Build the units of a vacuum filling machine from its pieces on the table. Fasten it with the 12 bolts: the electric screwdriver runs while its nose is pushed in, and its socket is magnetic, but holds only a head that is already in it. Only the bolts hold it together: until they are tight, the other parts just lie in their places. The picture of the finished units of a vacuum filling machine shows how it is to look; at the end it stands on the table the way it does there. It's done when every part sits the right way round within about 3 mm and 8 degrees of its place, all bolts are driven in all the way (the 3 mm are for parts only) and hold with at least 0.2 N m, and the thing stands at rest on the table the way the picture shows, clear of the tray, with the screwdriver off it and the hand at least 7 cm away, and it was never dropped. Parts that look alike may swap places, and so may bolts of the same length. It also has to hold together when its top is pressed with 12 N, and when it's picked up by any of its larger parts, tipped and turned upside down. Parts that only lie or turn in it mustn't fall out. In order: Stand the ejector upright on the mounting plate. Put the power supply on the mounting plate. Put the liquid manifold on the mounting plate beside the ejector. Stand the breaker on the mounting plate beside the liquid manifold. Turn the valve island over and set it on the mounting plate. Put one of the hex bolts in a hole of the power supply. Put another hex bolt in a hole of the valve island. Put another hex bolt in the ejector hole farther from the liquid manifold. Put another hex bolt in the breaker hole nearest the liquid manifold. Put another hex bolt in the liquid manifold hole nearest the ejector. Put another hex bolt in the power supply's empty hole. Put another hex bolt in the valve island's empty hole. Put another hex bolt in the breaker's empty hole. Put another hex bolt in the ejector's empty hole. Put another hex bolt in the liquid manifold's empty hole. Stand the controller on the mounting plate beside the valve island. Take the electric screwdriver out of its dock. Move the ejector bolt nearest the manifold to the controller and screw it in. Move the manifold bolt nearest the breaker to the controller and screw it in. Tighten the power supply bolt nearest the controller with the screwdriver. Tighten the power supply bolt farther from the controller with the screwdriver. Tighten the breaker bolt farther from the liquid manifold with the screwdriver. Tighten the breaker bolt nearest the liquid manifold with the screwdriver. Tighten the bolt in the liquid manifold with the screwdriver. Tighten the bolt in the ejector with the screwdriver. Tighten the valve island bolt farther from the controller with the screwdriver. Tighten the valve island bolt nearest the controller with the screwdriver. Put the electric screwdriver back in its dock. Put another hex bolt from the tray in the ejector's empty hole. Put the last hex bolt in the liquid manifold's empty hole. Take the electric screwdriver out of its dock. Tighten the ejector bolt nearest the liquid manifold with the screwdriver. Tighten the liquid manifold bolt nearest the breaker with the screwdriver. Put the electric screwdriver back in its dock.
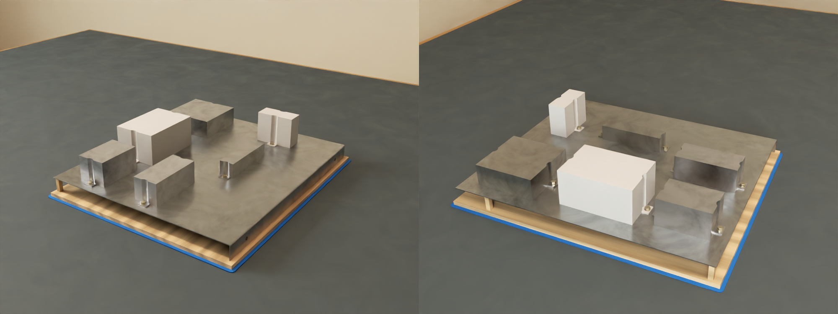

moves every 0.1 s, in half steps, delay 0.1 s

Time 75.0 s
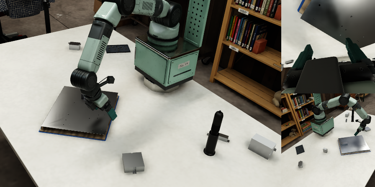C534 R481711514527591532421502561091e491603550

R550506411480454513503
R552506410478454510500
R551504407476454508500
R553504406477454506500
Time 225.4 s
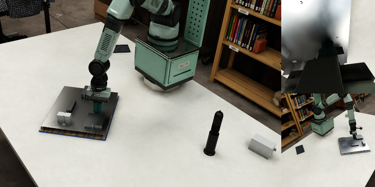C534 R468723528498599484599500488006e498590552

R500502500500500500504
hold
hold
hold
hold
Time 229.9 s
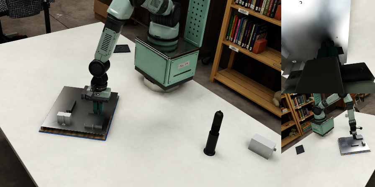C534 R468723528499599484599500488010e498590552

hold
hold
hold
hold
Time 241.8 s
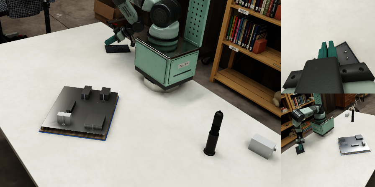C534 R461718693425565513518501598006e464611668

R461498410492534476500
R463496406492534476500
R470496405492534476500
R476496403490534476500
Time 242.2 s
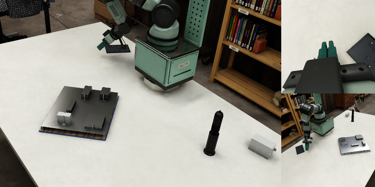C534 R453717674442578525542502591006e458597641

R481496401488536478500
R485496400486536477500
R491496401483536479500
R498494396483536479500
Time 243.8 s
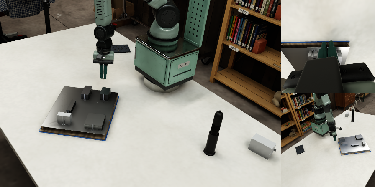C534 R471712586499599485600501498006e470575615

R526528456484520499500
R510540475492510501500
R502540488496504501500
R498530498
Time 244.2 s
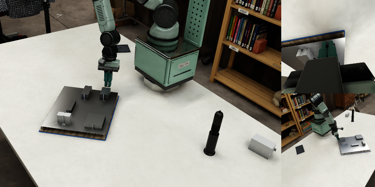C534 R475719579498597478599500488006e460589625

hold
hold
R500500500
hold
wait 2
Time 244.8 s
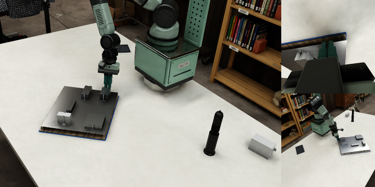C534 R475721579497597477599500488006e459591626

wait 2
R500502498
R499504496
R497506493
R499506496
R500504498
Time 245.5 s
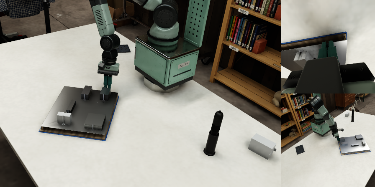C534 R474722578497597477599500488006e458593625

hold
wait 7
R500502500
hold
R500504500
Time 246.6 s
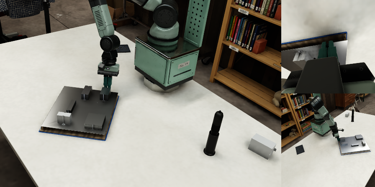C534 R474722578497597477599500488006e458593625

hold
R500502500
R500502500
hold
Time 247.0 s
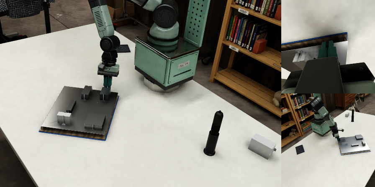C534 R474723578497597477599500488006e457594625

R500502500
hold
R500502502
hold
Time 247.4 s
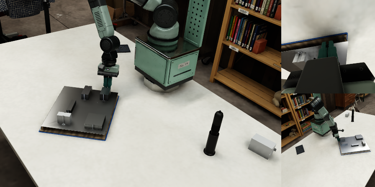C534 R474723578497597477599500488006e457594625

R500502500
R500502500
R500502500
R500502500
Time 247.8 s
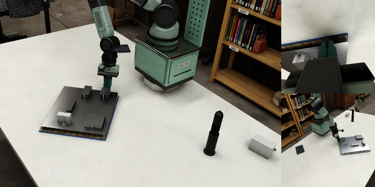C534 R474724578497597477599500488006e457595625

R500502500
hold
hold
hold
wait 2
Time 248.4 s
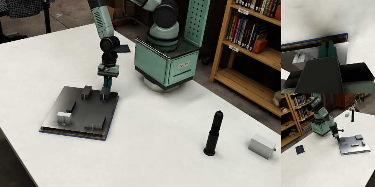C534 R474724578497597477599500488006e457595625

Re503494480
hold
R500502500500500500515
R500502500500500500504
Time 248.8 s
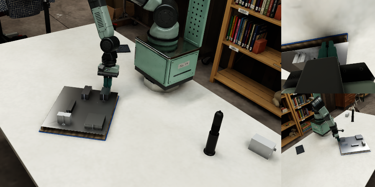C534 R474724578497597477599500488006e457594623

hold
hold
hold
hold
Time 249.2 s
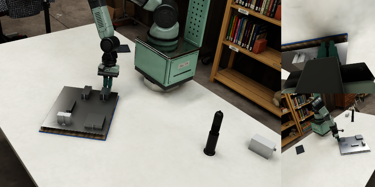C534 R474724578497597477599500488010e457594623

hold
hold
hold
hold
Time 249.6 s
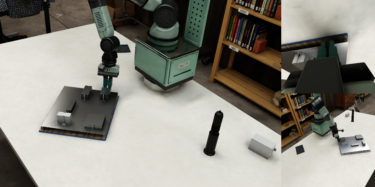C534 R474724578497597477599500488010e457594623

hold
hold
hold
hold
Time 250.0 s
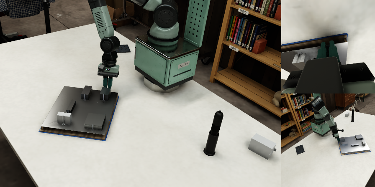C534 R474724578497597477599500488010e457594623

hold
R498496502
R499484504
R501468506
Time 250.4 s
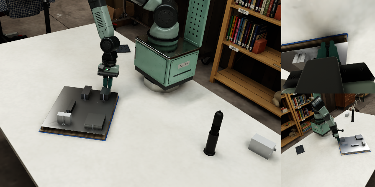C534 R474723578497597477599500488010e458592623

R501454508
R488448520502508500500
R473452538502518500500
R454470555504530499500
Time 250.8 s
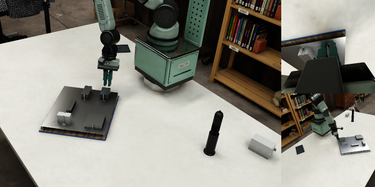C534 R473713582496598478599500484010e467579625

R439490569505540497500
R436502578504544499500
R440506589506546499500
R447506592507548497500
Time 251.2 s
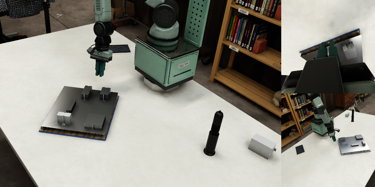C534 R460711598492598483589500455010e471575631

R454504591505546497500
R459504596505546497500
R466504600505548497500
R474502601505546495500
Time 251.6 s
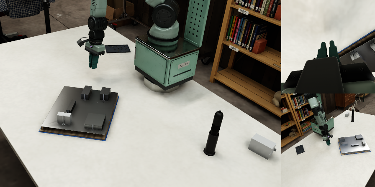C534 R451712618490599490568500427010e472575636

R482502602505544493500
R491506600506544487500
R498506603508544479500e468528427
R509504603509542471500
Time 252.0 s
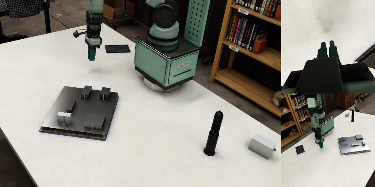C534 R448713641496600496539498408010e468577627

R521504603510540465500
R534502599509538457500
R545500593507538450500
R554500588503536446500
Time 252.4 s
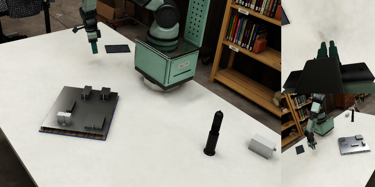C534 R454713663524597500509497400010e457594619

R556498587501534445500
R552496586499530449500
R547498589494528452500
R541498590491528456500
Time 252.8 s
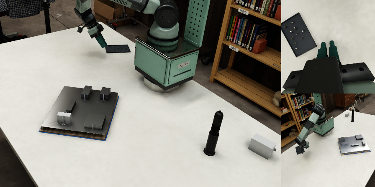C534 R465712682559580489483499401010e450615632

R535498589491526460500
R532510575491520468500
R528526551494514479500
R522536528496508487500
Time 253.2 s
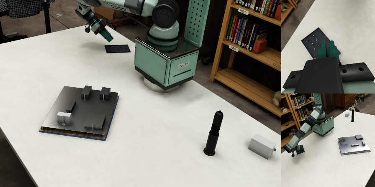C534 R473713699575561473466500406010e453634654

R513534508497504495500
R504522499
R502510500
R500502500
